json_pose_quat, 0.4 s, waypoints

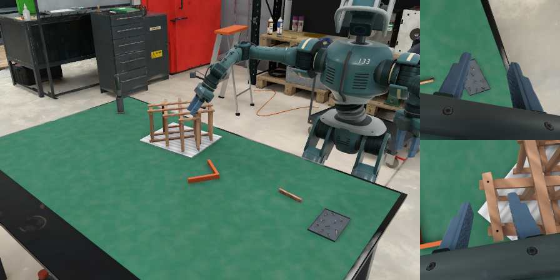R 528 -513 210, 50 -32 -80, -55 -83 0, 45. L 438 340 272, 0 0 -100, 55 83 0, 46. Base. Camera 1643 535 821, -69 -58 -44, -65 76 1
{"right": {"position": [0.528, -0.513, 0.210], "rotation": [0.088, 0.909, -0.274, 0.300], "gripper": 0.045}, "left": {"position": [0.438, 0.340, 0.272], "rotation": [0.001, -0.290, -0.957, 0.000], "gripper": 0.046}, "base": [0.000, 0.000, 0.000]}

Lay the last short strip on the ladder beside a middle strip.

{"right": {"position": [0.528, -0.513, 0.224], "rotation": [0.088, 0.910, -0.273, 0.300], "gripper": 0.046}, "left": {"position": [0.438, 0.340, 0.273], "rotation": [0.001, -0.289, -0.957, 0.000]}}
